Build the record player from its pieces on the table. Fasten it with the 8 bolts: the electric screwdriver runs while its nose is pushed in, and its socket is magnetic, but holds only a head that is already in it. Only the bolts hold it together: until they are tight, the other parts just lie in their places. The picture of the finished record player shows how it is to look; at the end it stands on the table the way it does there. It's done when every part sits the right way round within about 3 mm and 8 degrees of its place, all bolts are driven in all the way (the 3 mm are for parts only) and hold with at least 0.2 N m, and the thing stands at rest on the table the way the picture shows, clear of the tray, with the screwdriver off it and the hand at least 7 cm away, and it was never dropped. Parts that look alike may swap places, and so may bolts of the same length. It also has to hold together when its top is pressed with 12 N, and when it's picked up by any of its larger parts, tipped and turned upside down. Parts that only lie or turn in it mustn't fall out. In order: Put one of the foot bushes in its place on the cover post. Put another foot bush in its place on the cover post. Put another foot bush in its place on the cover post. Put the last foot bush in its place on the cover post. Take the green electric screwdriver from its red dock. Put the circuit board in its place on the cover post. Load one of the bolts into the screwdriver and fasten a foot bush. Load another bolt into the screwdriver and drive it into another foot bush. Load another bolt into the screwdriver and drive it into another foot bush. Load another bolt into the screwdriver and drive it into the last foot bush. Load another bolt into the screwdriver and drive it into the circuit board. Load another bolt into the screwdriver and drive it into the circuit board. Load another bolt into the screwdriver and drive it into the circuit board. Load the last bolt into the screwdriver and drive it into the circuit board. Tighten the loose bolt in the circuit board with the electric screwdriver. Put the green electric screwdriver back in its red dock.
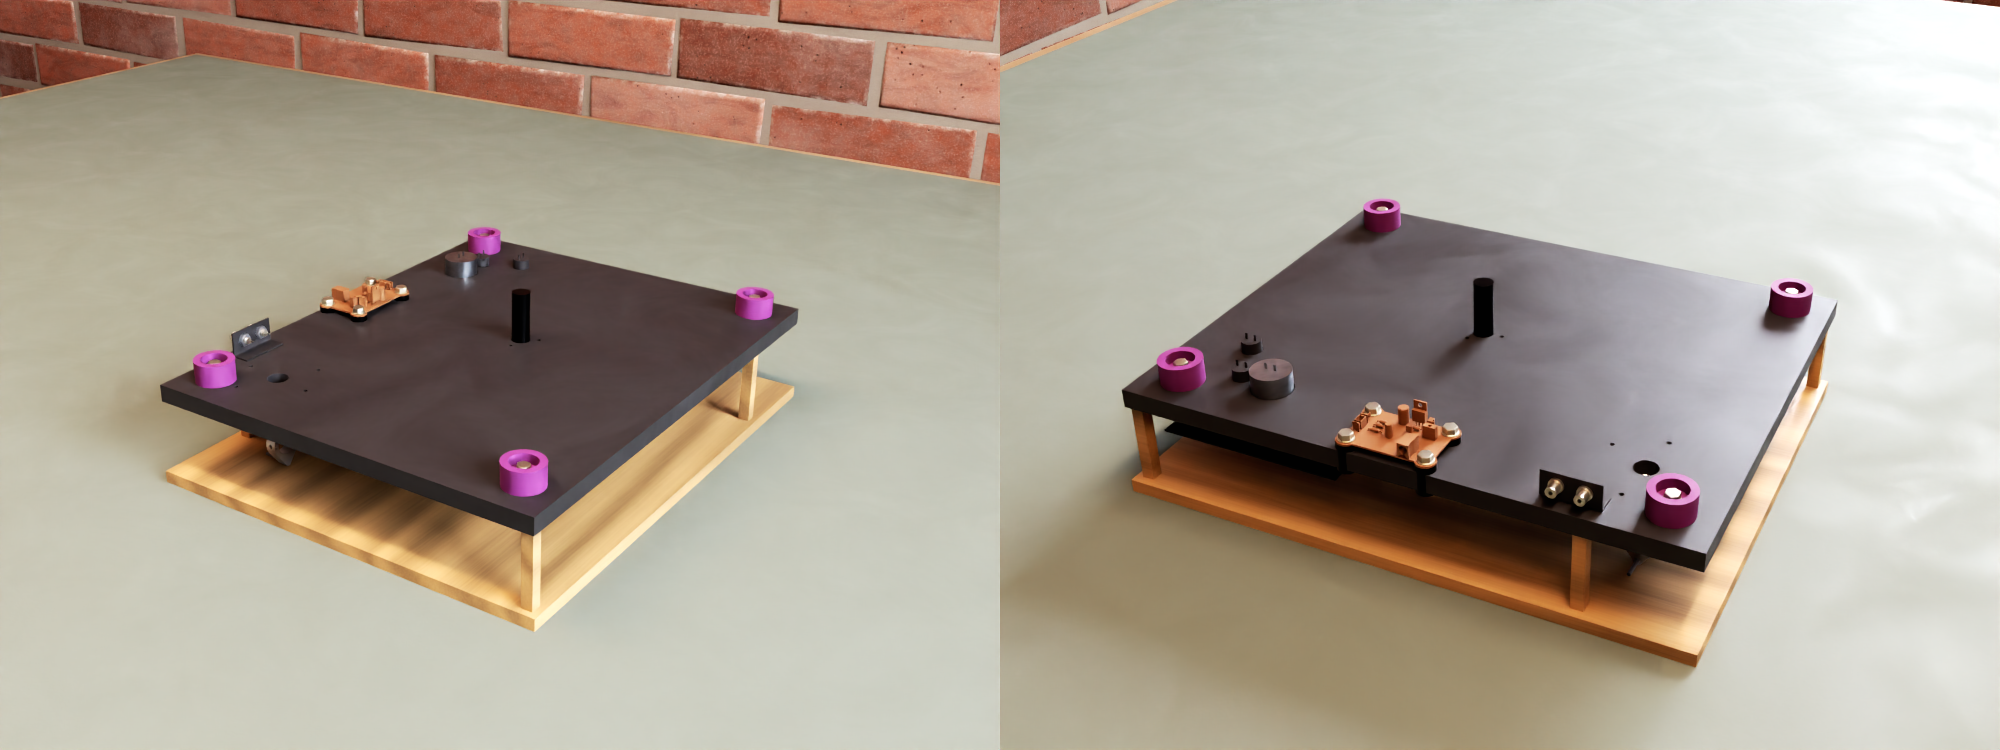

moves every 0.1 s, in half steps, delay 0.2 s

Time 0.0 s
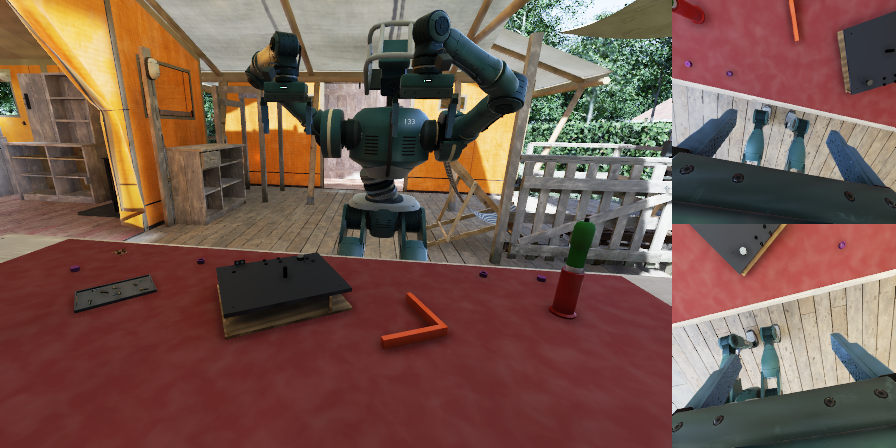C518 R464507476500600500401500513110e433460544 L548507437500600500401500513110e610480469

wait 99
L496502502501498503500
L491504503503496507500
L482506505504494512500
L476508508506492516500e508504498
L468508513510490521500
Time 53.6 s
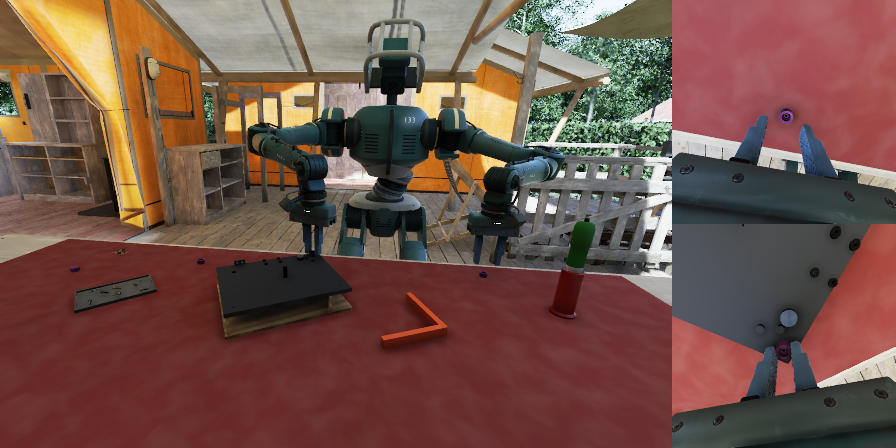C518 R485581436500600500411500546024e442513496 L598586436500600500401500513040e655526485

hold
hold
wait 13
L498508499
L496522500500500500497
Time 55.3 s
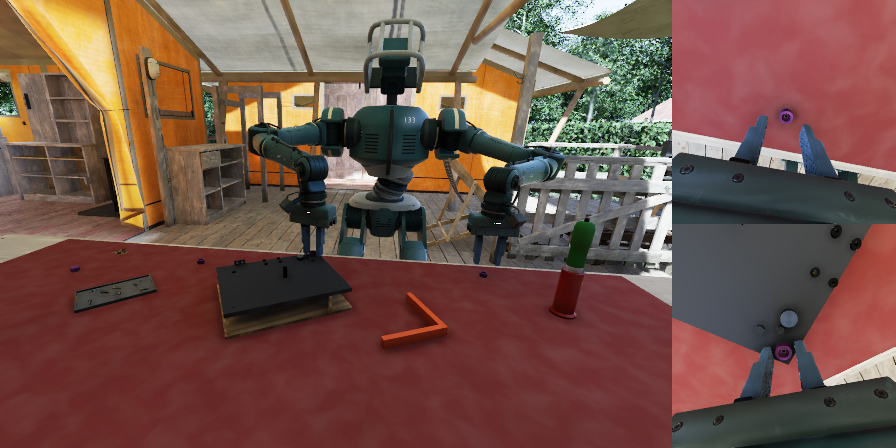C518 R485581436500600500411500546027e442513496 L598586436500600500401500513040e655526485

L496532500500500500507
L498534499500500500497
L498528499
L498520499
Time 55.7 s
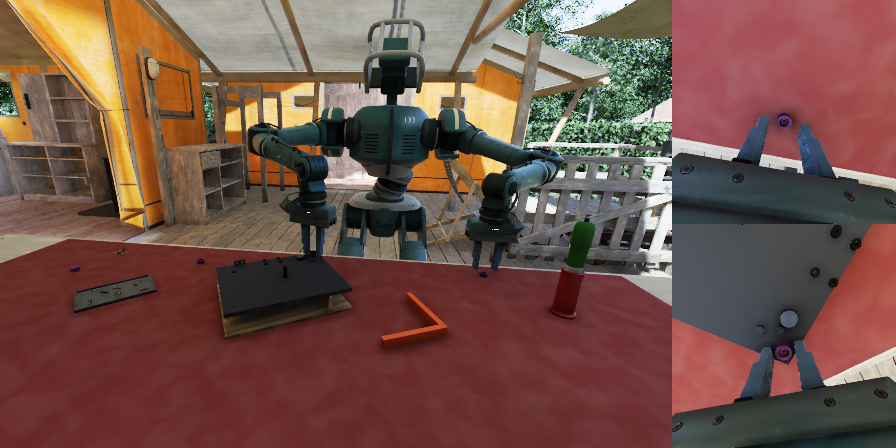C518 R485581436500600500411500546027e442513496 L598592435500600500401500513034e654529485

L500510500
L500504500
hold
hold
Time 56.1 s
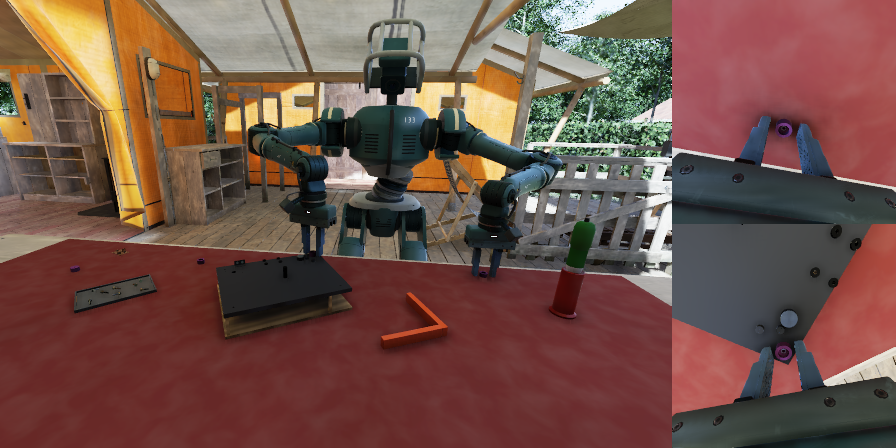C518 R485581436500600500411500546027e442513496 L597594435500600500401500513034e654530485

L500500500
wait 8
L500500500500500500480
hold
hold
hold
hold
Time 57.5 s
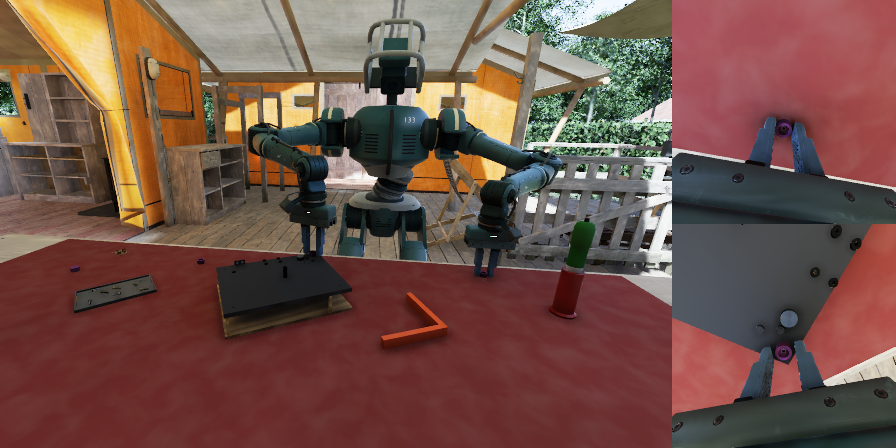C518 R485581436500600500411500546027e442513496 L597594435500600500401500513019e654530485

hold
L500500500500500500493
L500500500500500500504
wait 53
R500498500 L500498500
R499486502 L501482498
R497470501 L501460498
R498460499 L501438498e509470497
R501460498e497476501 L502426501
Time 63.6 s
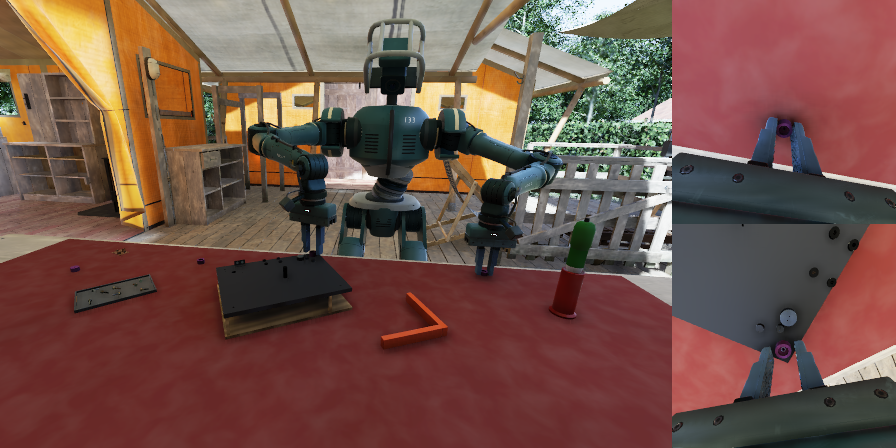C518 R485578436500600500411500546027e442512497 L598591435500600500401500513018e654528484

R501470498 L502428501
R503478499 L500436500
R502490501 L498454499
L498472499
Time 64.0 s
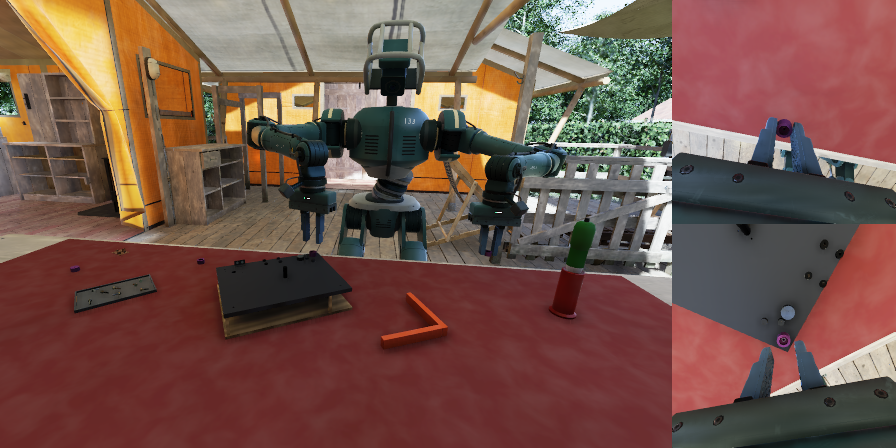C518 R485571436500600500411500546027e442508497 L598576435500600500401500513018e656523484

L500486500
hold
hold
hold
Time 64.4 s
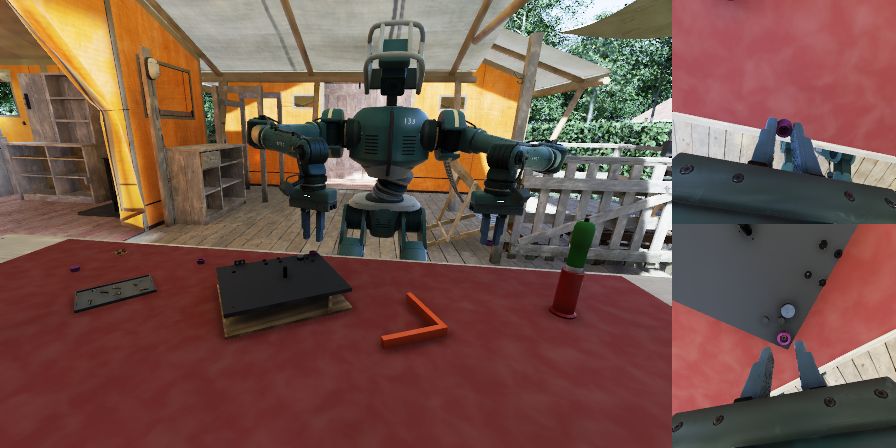C518 R485571436500600500411500546027e442508497 L598572435500600500401500513018e655521483

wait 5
B501498500
B503494500
B504491500
B505488500
B507485500
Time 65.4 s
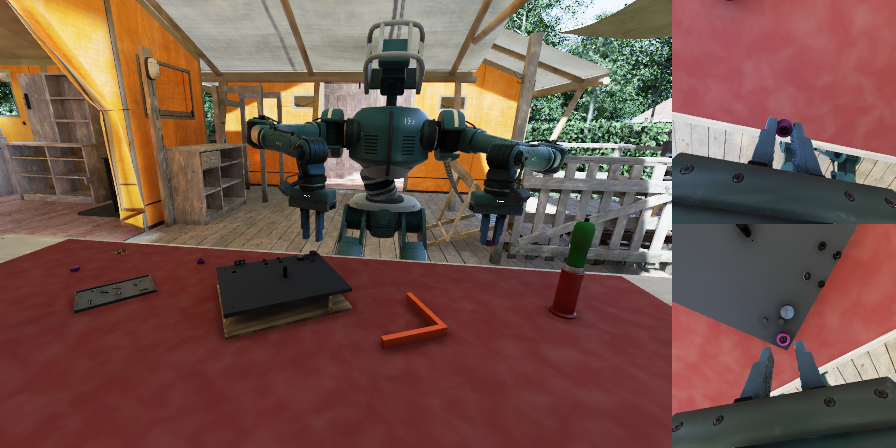C518 R483571435500600500411500546027e440508496 L596572435500600500401500513018e653521483

B508482500
B510479500
B511476500
B512473500
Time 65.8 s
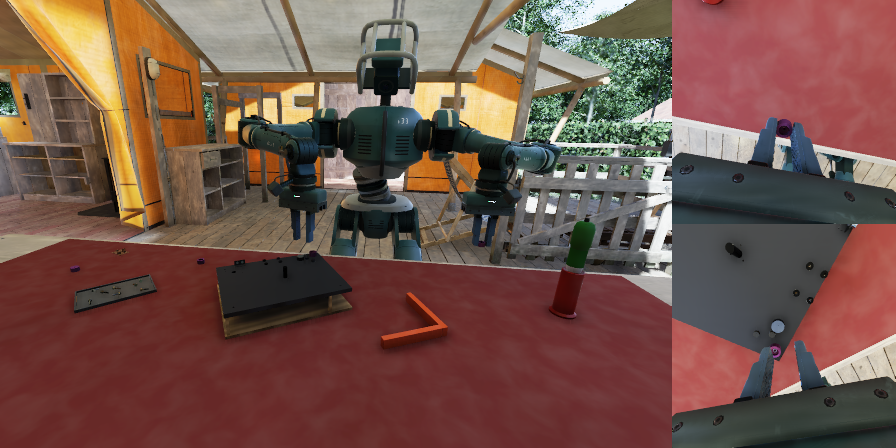C518 R476571433500600500411500546027e432508494 L589572433500600500401500513018e646521480

B512471500
B514469500
B515467500
B516465500
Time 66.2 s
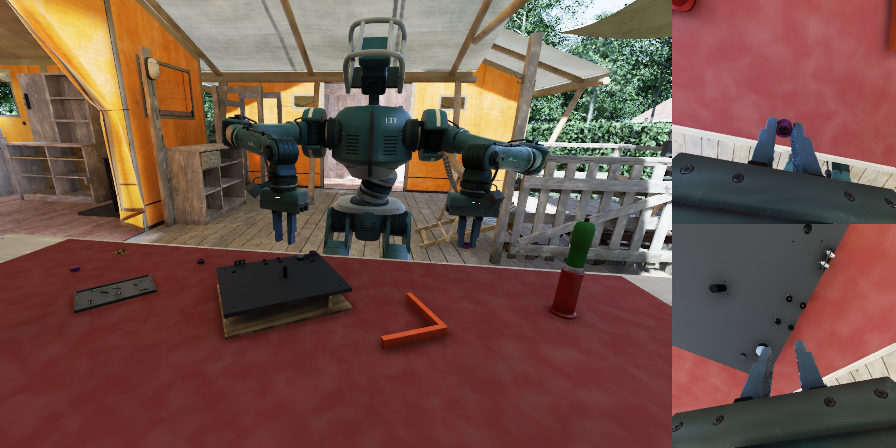C518 R465571430500600500411500546027e420508490 L577572429500600500401500513018e633521477

B516464500
B517463500
B518461500
B518459500
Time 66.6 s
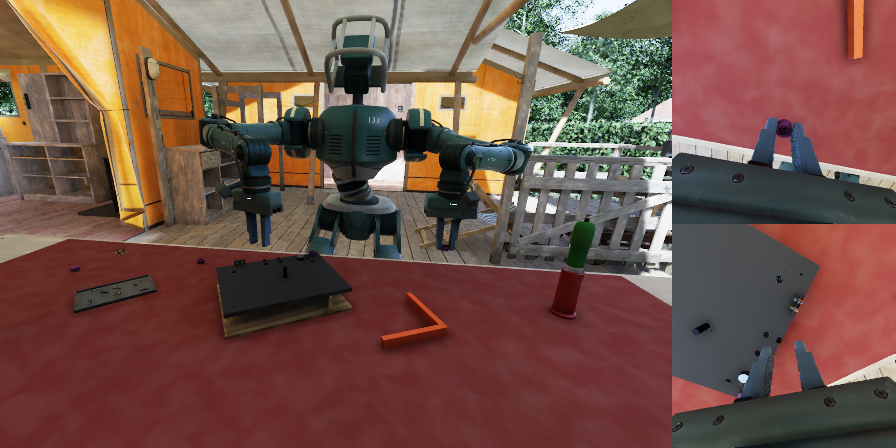C518 R449571425500600500411500546027e404508485 L562572424500600500401500513018e618521472

R498500499 B518459501
B519459501
L500500500 B519459500
B518459500
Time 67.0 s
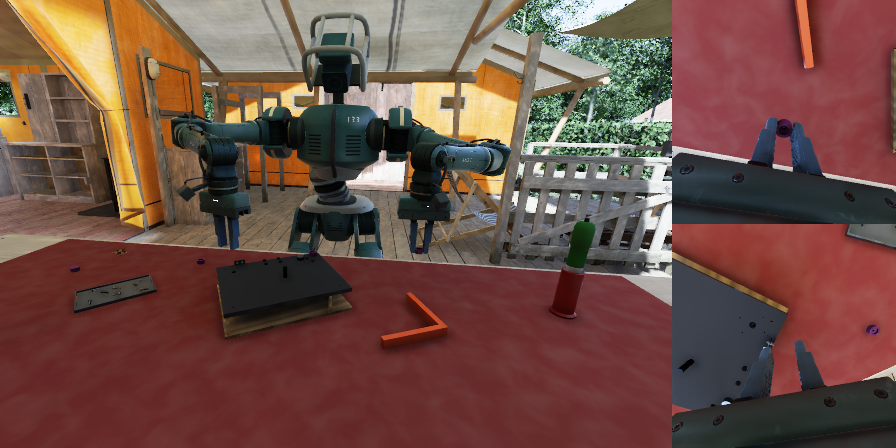C518 R432571420500600500411500546027e386508479 L544572419500600500401500513018e600521466

B518459500
B518460500
B518461500
B518461500
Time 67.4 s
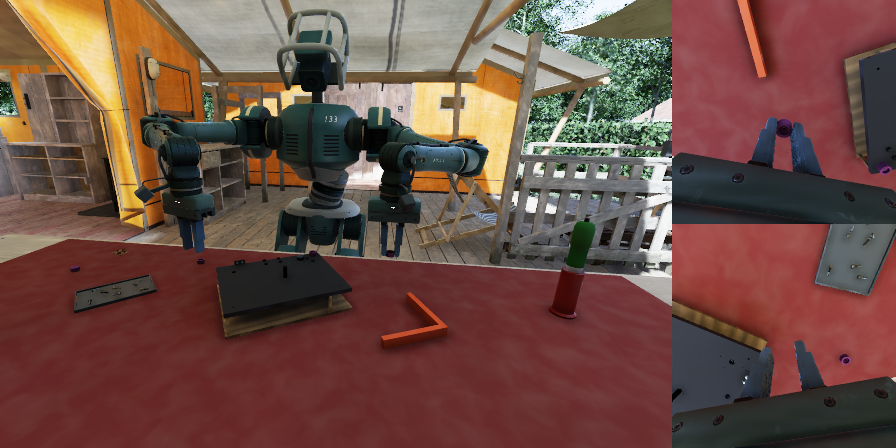C518 R413571414500600500411500546027e368508474 L526572414500600500401500513018e582521461

B517463500
B516465500
B515466500
B514468500
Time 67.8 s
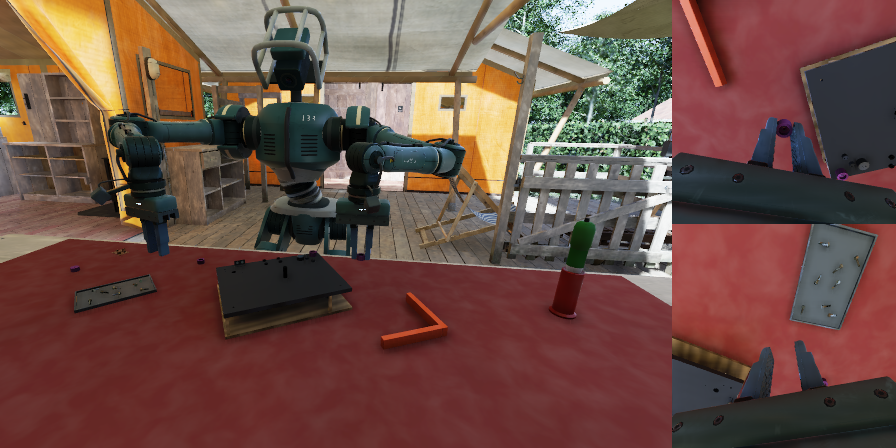C518 R397571409500600500411500546027e352508469 L510572408500600500401500513018e565521456

B513471500
B512473500
B511475500
B510478500
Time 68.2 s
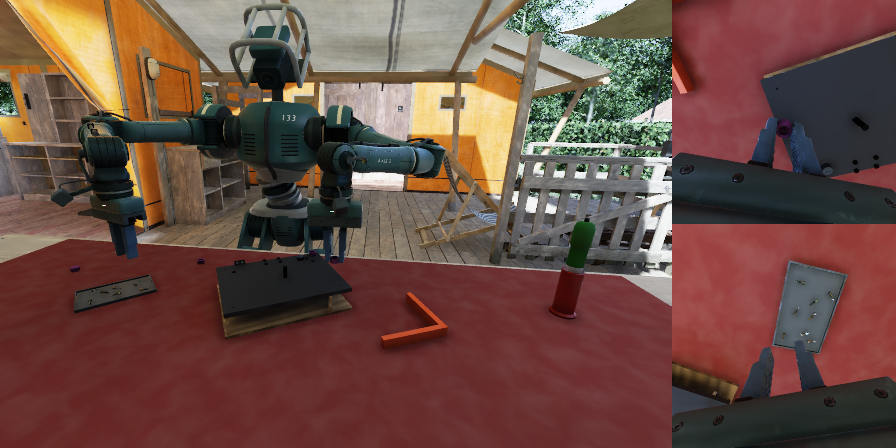C518 R383571405500600500411500546027e339508465 L496572404500600500401500513018e552521452

B509481500
B508484500
B506486500
B504490500
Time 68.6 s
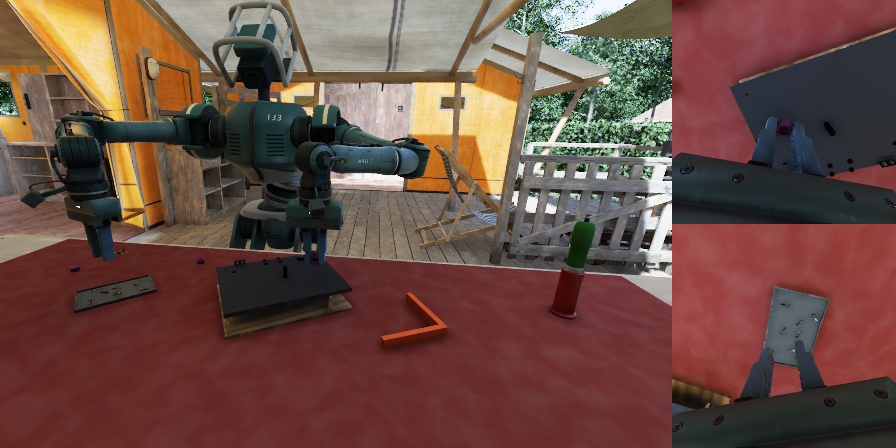C518 R374571402500600500411500546027e330508462 L487572401500600500401500513018e544521449

B503493500
hold
hold
hold
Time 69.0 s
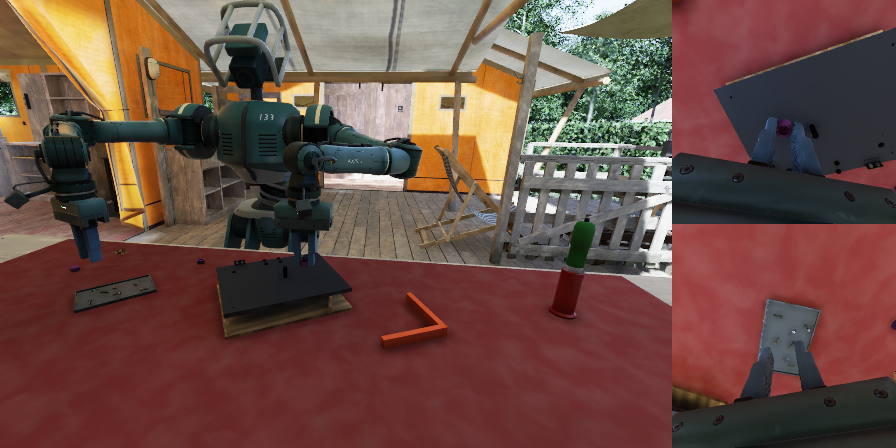C518 R370571401500600500411500546027e327508461 L483572400500600500401500513018e540521448

hold
hold
hold
hold
hold
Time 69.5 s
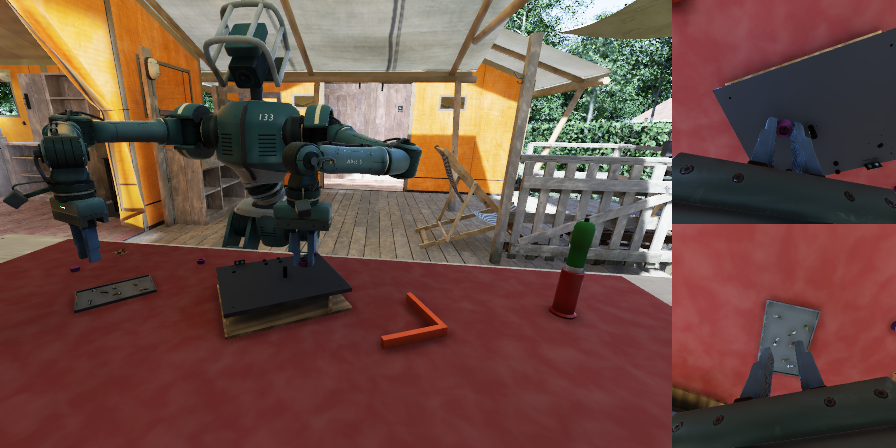C518 R370571400500600500411500546027e327508461 L483572400500600500401500513018e540521448

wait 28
R500500500500500500504
R490502508 L502482501
R475506524 L506456502
R454512542 L530452498
R438516555 L566474493
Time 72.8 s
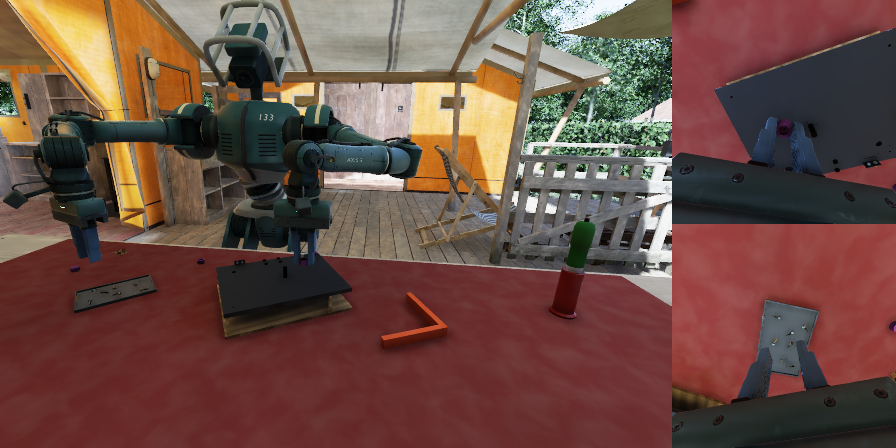C518 R368571403500600500411500546031e324508463 L483568400500600500401500512018e541520448

R429518561 L589504488
R429518566500500500505 L590522487
R430518564 L564530489
R430518564500500500507e456498576 L535530494
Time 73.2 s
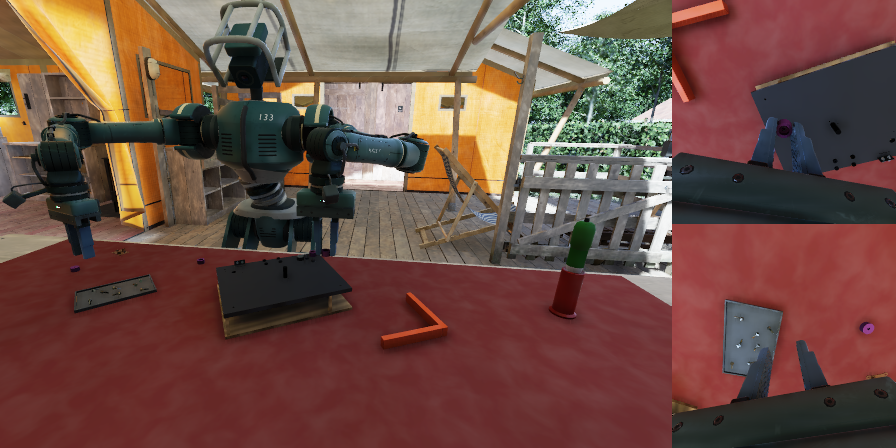C518 R354575415500600499411500546032e313510477 L499567398500600500401500513018e548518455

R431518562 L513522499
R430514560 L503510499
R439522554
R454532542
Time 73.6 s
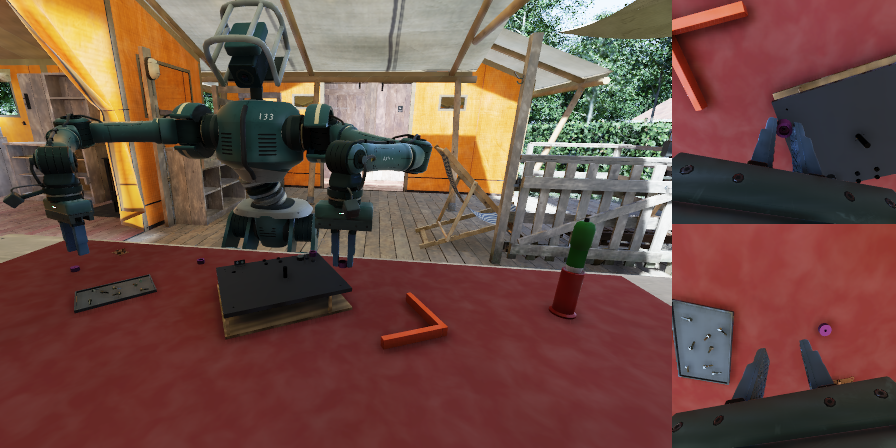C518 R339578428500600499411501546039e304510493 L503571397500600500401500513018e549519457

R471536526
R485532512500500500504
R496520502
hold
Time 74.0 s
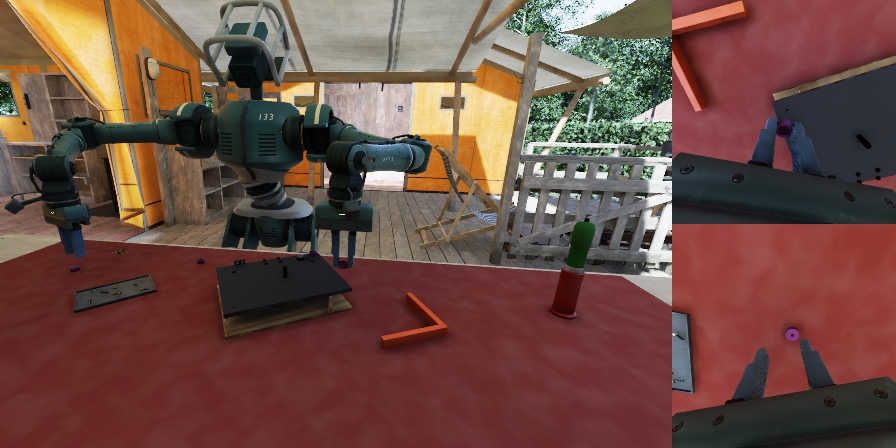C518 R332585434500600499411501546039e302511500 L503571397500600500401500513018e549519457

R500502500500500500497
R500500500
hold
hold
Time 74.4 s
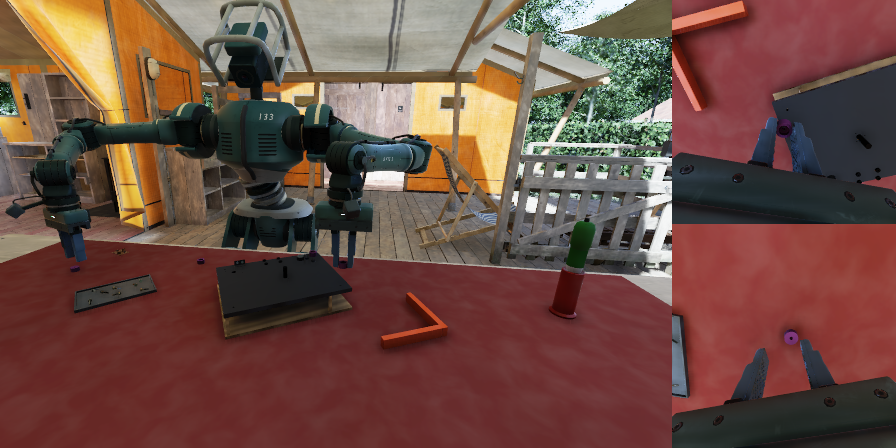C518 R332586434500600499411501546040e302512500 L503571397500600500401500513018e549519457

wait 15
L497510498
L493530493
L491544492
L493542496
L498530499
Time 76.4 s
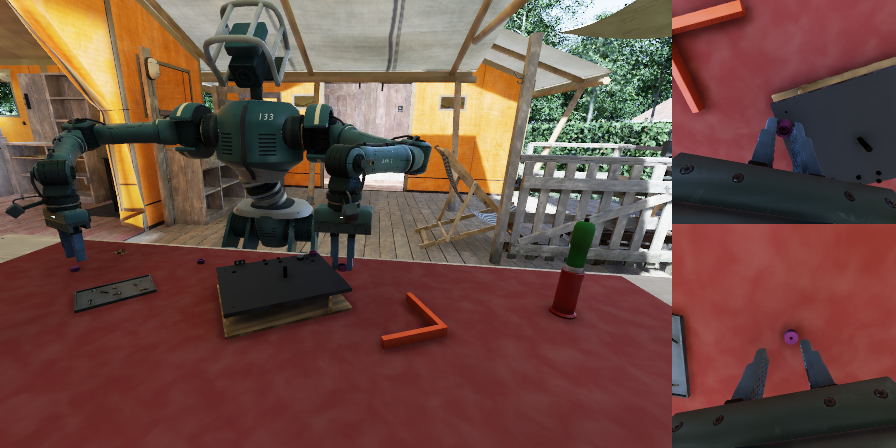C518 R332586434500600499411501546040e302512500 L502575397500600500401500513018e548521456

L500520500
L500512500
hold
L500502500
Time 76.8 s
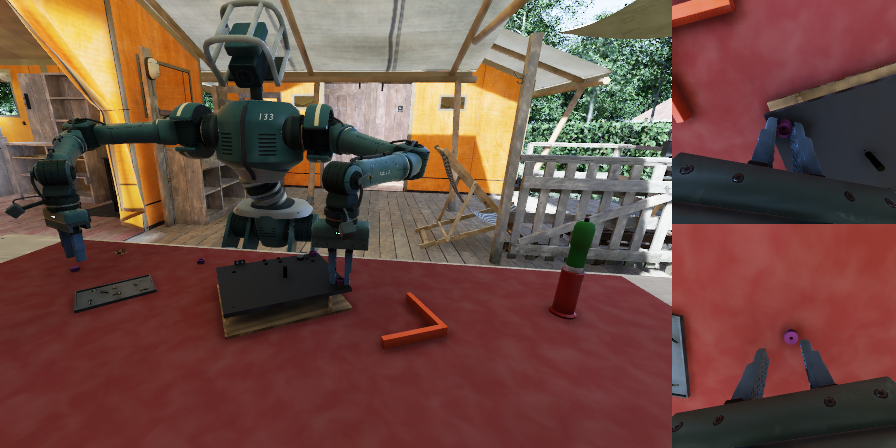C518 R332586434500600499411501546040e302512500 L502581396500600500401500513018e547523456

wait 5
L500500500500500500515
L500500500500500500509
hold
hold
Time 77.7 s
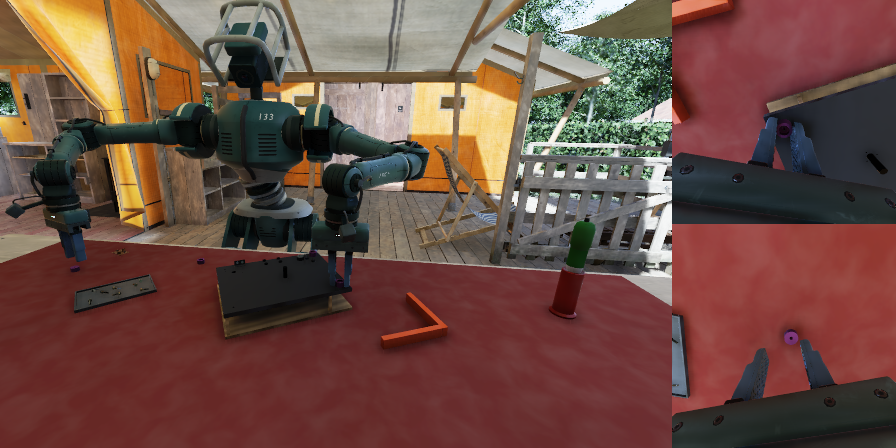C518 R332586434500600499411501546040e302512500 L502582396500600500401500513023e547523456

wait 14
R499502502500500500497
R492516502500500500507
R482532502500500500493
R482538502
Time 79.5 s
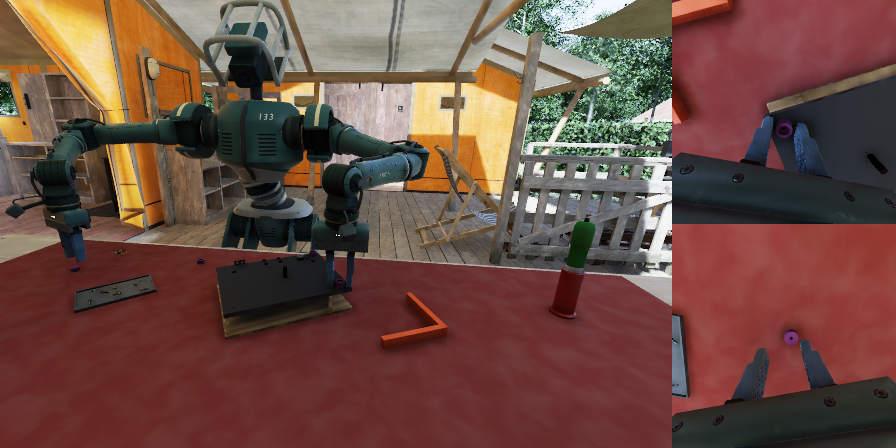C518 R332586434500600499411501546037e302512500 L502582396500600500401500513027e547523456

R490534501
R498520499
hold
hold
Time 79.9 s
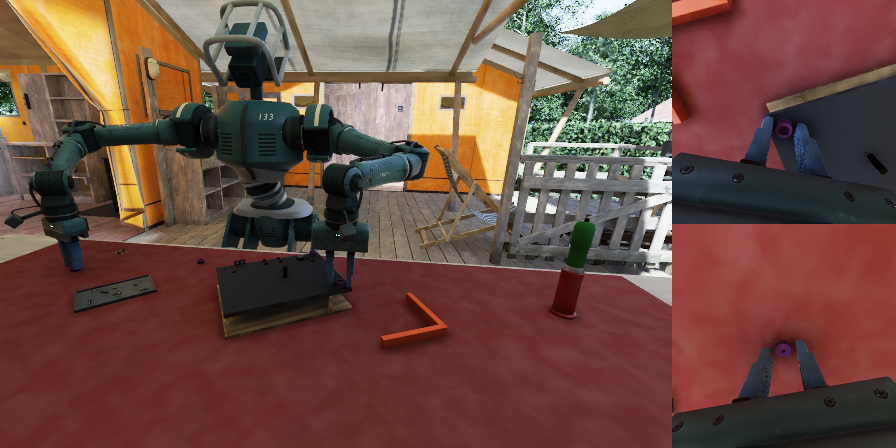C518 R329594434500600499411501546030e302514500 L502582396500600500401500513027e547523456

hold
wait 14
R500502500
R500504500
R498506499
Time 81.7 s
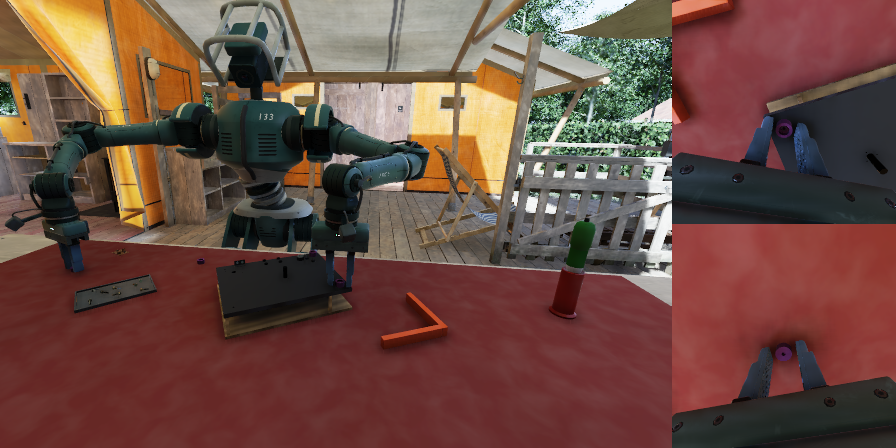C518 R329594434500600499411501546030e302514500 L502582396500600500401500513027e547523456

R498506499
R500506500
R500508500
R500500500
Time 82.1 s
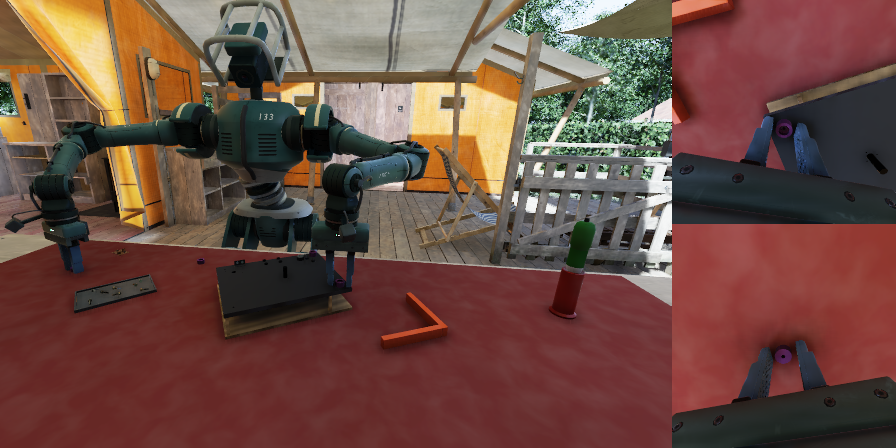C518 R329595434500600499411501546030e302514500 L502582396500600500401500513027e547523456

hold
hold
hold
hold
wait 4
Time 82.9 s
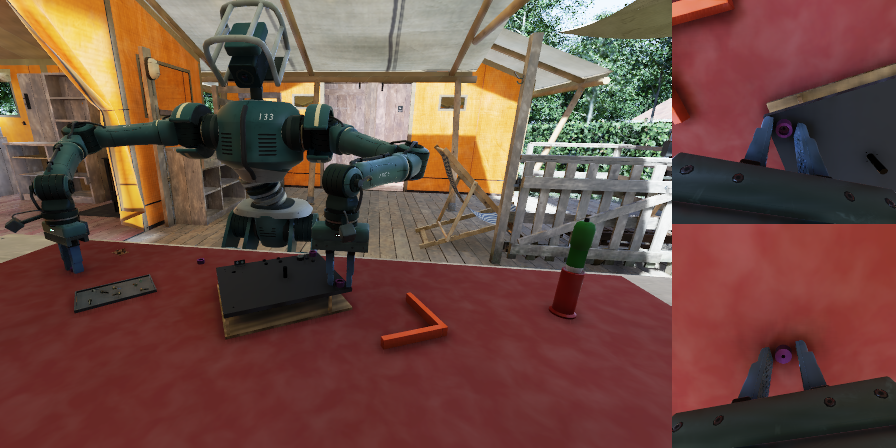C518 R329595434500600499411501546030e302514500 L502582396500600500401500513027e547523456

R500498500
R499492502
R499490502500500500484
R500494500
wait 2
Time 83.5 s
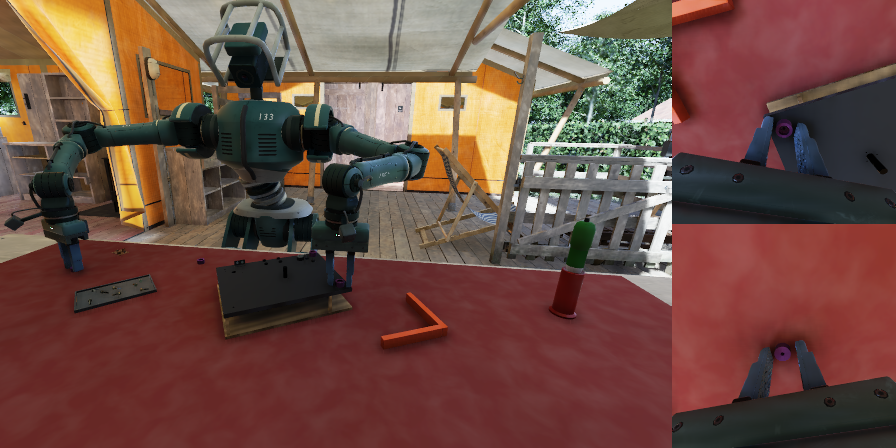C518 R329593434500600499411501546020e302514500 L502582396500600500401500513027e547523456

hold
hold
R500500500500500500494
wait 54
R500492500 L500492500
R502470501501500498500 L497470501
R512446500500498493500 L487450506500500507505
R544436498495496478500 L459442519503500525500
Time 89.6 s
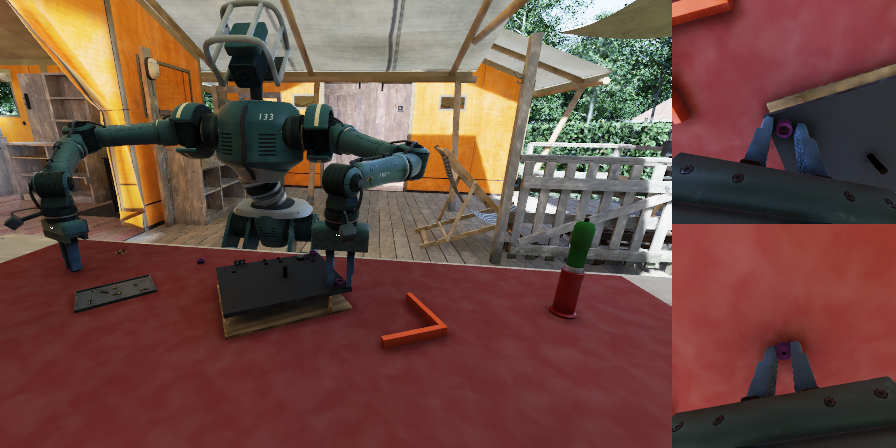C518 R329592434501600499411501546018e302513501 L502581396500600500401500513027e548522456

R578440493491492463500 L430446531506500542504
R599450495490490453500 L410460539507500552500
R608456496489488447500 L398466544508500558500
R610458495488488445500 L394468546509500560500
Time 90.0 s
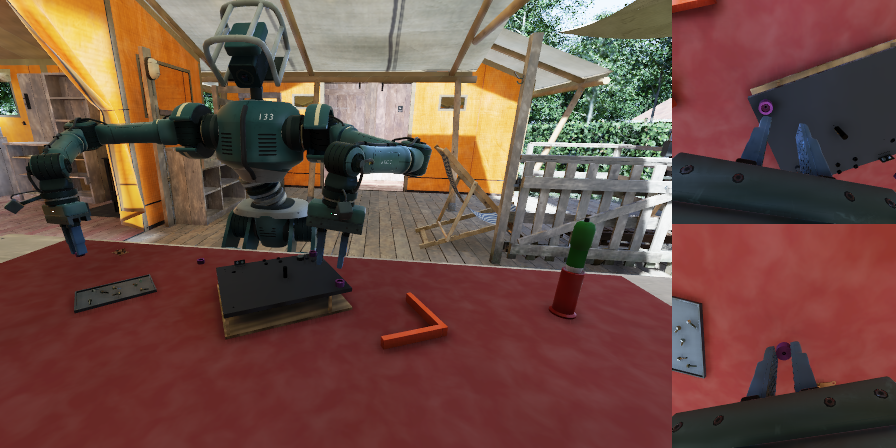C518 R340580434519598495411519542018e301511504 L491569401479598503403479512031e550522458

R610456492488488445500 L394466546509500560504e511514519
R610456492488490445500e503504492 L398464544509500560500
R610454492486490444500 L401464543507500562500
R610452495484490444500 L401464543507500562500
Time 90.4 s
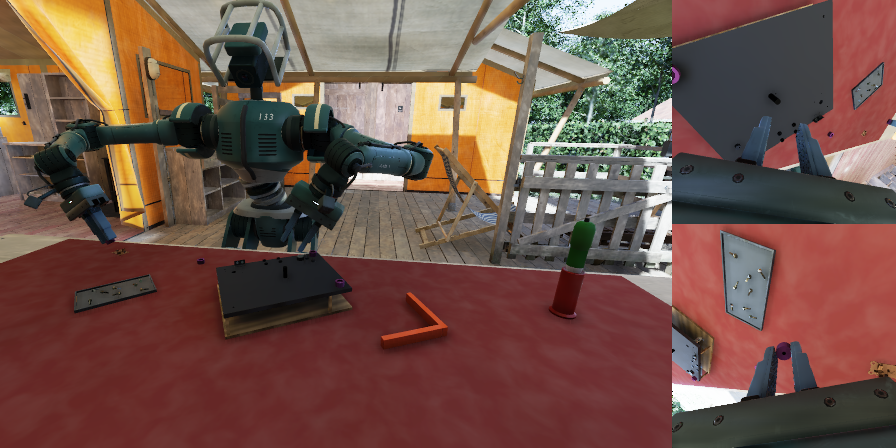C518 R363571432555583491422554532018e301513504 L470562410442581508420441510035e552524462

R609452494484492444500 L399466542507500562500
R604452494483494446500 L402462541507500559500
R603452495483494446500 L405462543509500560500
R600450496481496445500 L410460544507500562500
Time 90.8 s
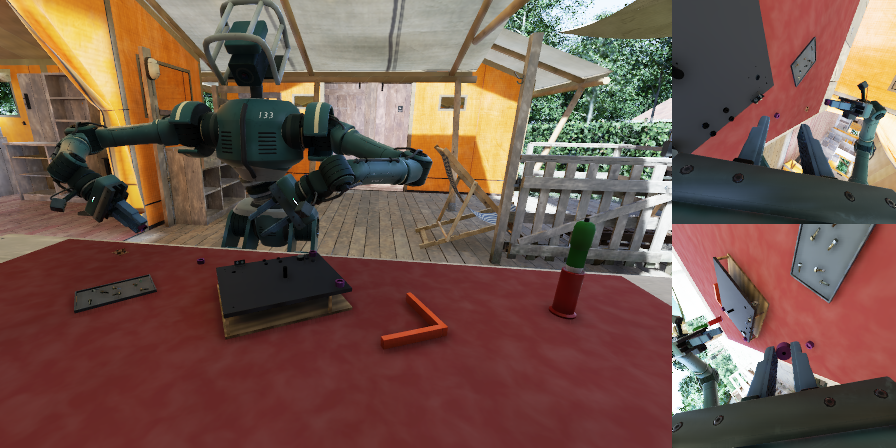C518 R385561431583555488448583520018e302517501 L449555419413548511452412506035e551532465

R595450497482496448500 L415462540506500557500
R584454499483496453500e527578477 L423470531504500541500
R569460500487498461500e531582485 L433480523503500528500
R550470499491498470500 L451490513
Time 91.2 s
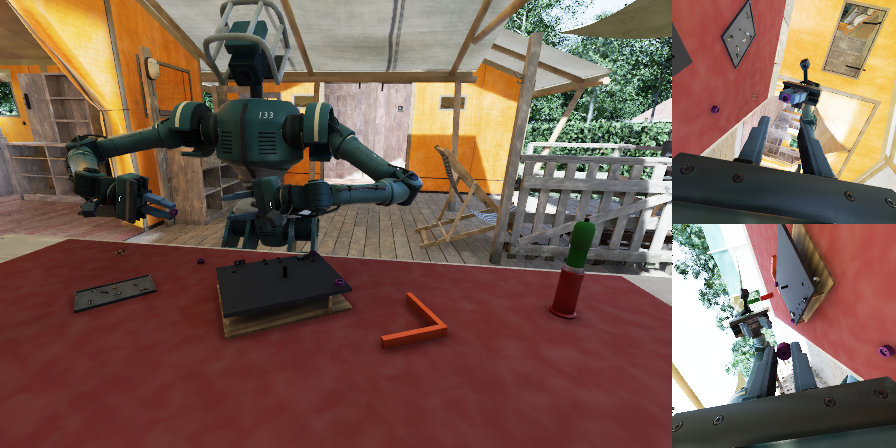C518 R405551430597519486482598507018e307530495 L431547427401509513491400501035e543548466

R529478500495500482500 L470496507501500506500
R513492501497500493500 L486502503
hold
hold
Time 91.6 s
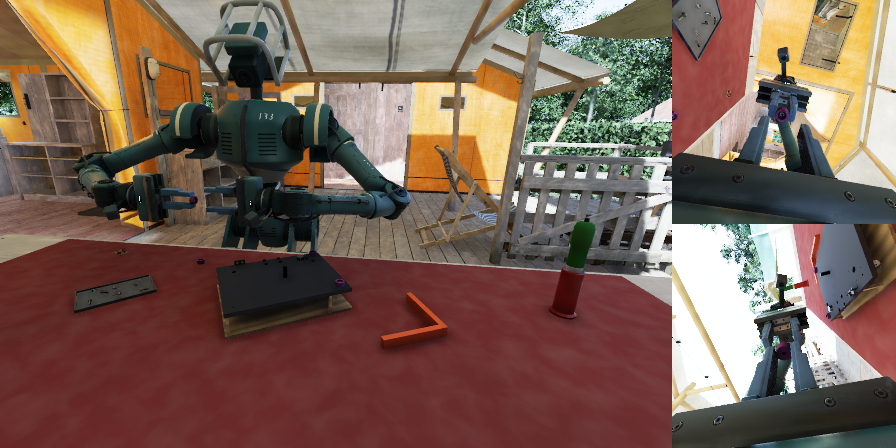C518 R415545430599500487500600501018e311539494 L422545430401499513501400500035e538553465

hold
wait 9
L498500499500500500493
L492498502
L483498504500500500497
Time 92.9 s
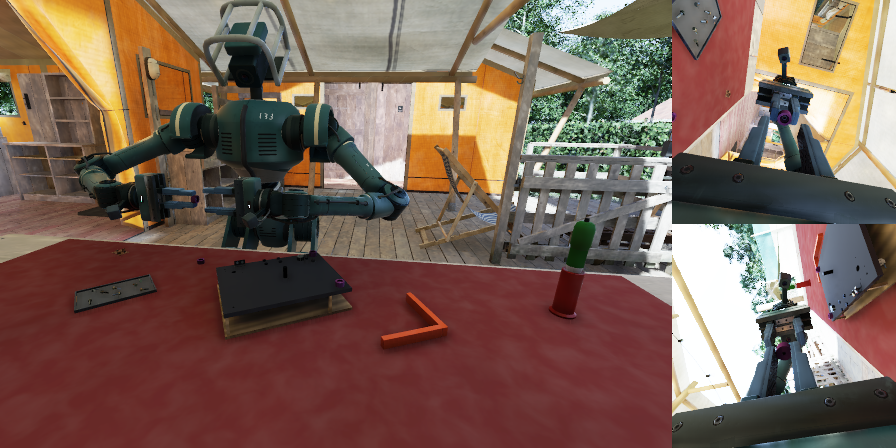C518 R415545431599500487500600500018e311539494 L422545430401500513500400500035e538553465

L479498503
L480500501e493496486
L489500502
hold
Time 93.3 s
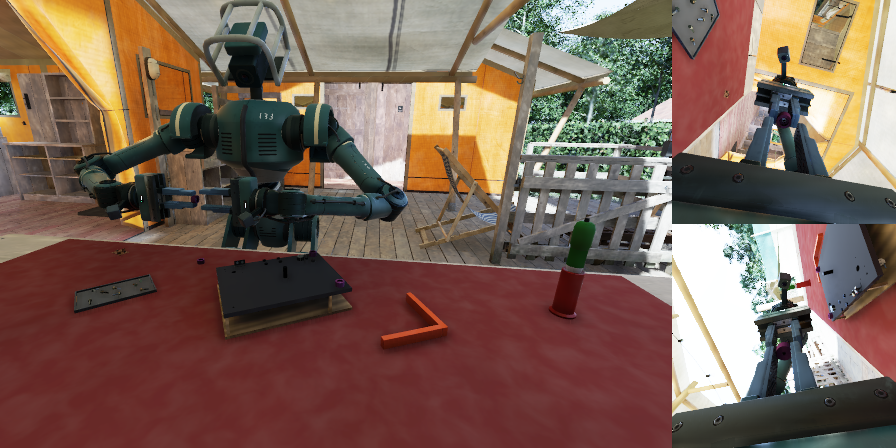C518 R415545431599500487500600500018e311539494 L418544430401499513501400500027e536553462

L500500500
hold
hold
hold
hold
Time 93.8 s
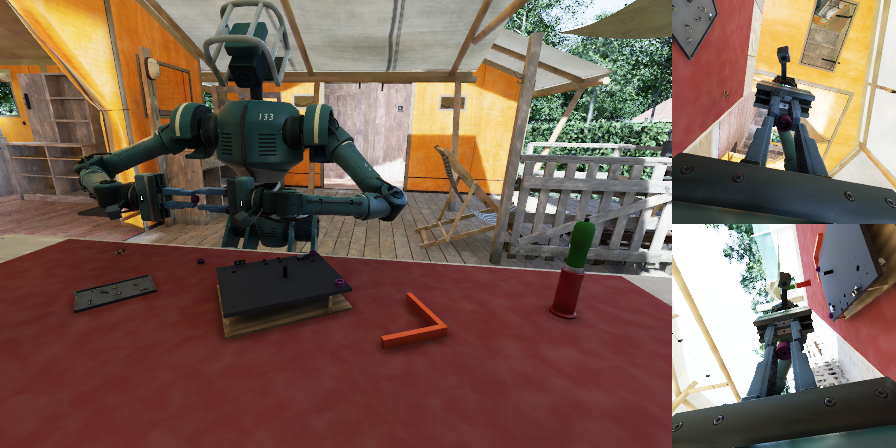C518 R415545431599500487500600500018e311539494 L417545431401500513500400500027e536552462

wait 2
L497500501
L494500501
L493500500
L493500500
L492500502
L493500503
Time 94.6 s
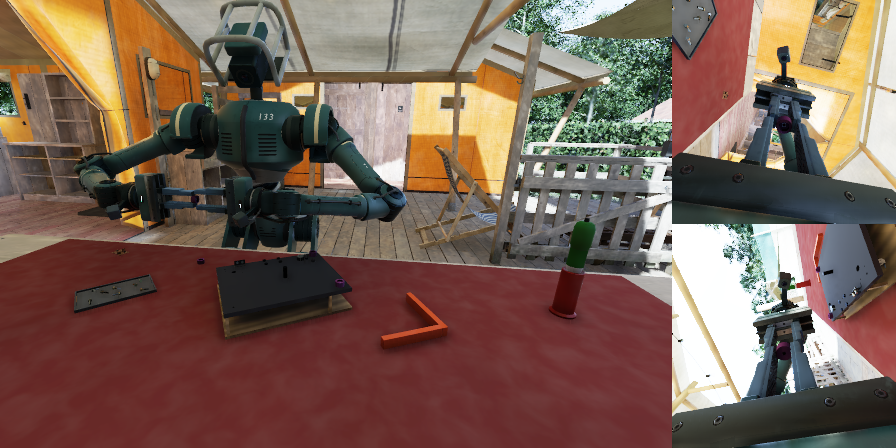C518 R415545431599500487500600500018e311539494 L416545431401500513500400500027e535553461

L494500501
L493500500
L500500500
hold
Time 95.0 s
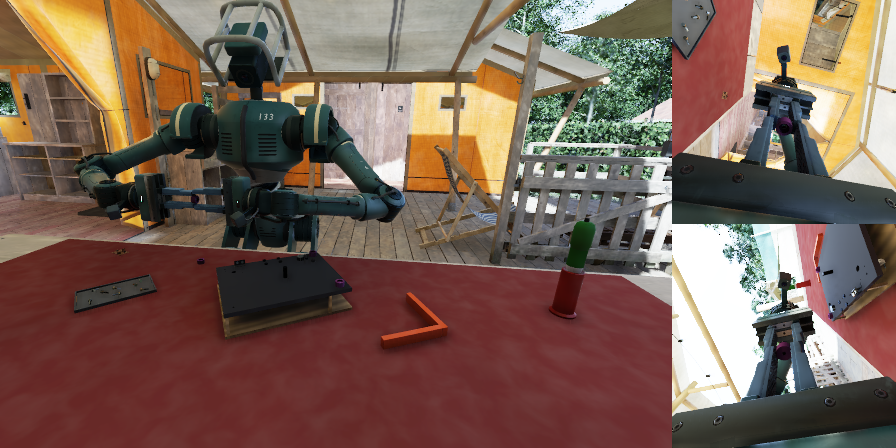C518 R414545430599500487500600500018e311539494 L415545431401500513500400500027e534553461

hold
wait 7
L501500498500500500486
hold
hold
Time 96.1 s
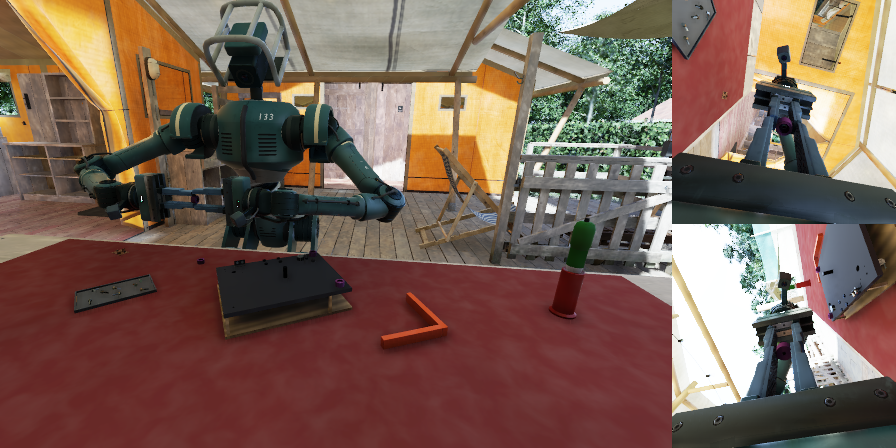C518 R415545431599500487500600500018e311539494 L415545431401500513500400500027e534553461

hold
hold
L498500499500500500493
L498500499500500500504
hold
hold
hold
hold
L500500500
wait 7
R500500500500500500515
R500500500500500500514
hold
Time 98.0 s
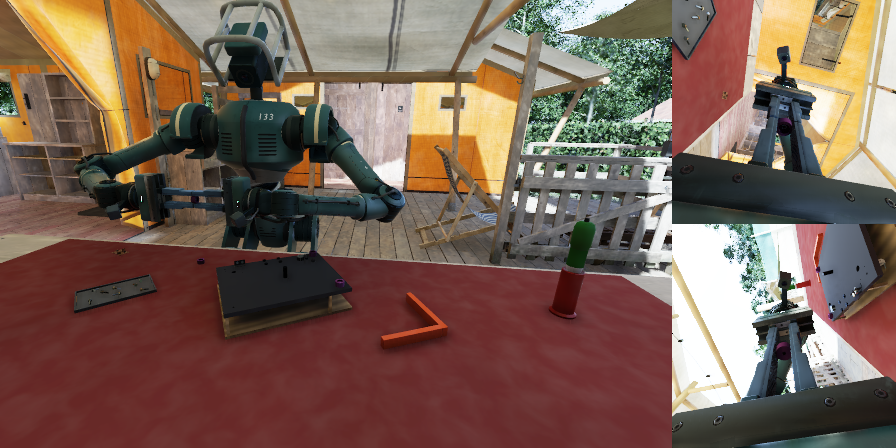C518 R415545430599500487500600500018e311539494 L415545431401500513500400500018e534553461

hold
hold
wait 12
R486502503 L512502496499500497500
R461502506501500503500e490502530 L534506488499500494500
